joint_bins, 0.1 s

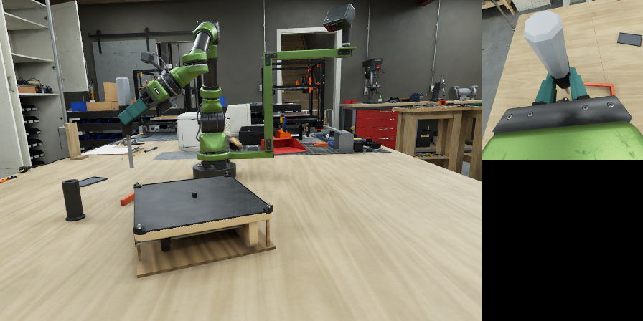R joints -15 10 -14 110 -82 82 -91, 381 -165 263, 8 -82 -57, -100 -10 0, 28. Camera 1141 149 301, -98 -4 -20, -3 100 -3

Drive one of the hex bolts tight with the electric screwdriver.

127 130 129 131 128 126 134 1
